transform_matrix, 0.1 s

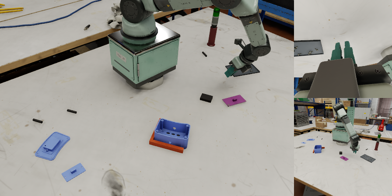R 283 292 57, -47 -3 -88, -8 -99 7, 11. Camera 875 -688 816, -59 48 -65, 63 78 0
matrix: 0.879 -0.082 -0.469 0.283 -0.108 -0.994 -0.028 0.292 -0.464 0.075 -0.883 0.057; gripper: 0.011

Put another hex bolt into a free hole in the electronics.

matrix: 0.942 0.002 -0.335 0.274 -0.028 -0.996 -0.084 0.323 -0.334 0.088 -0.939 0.054
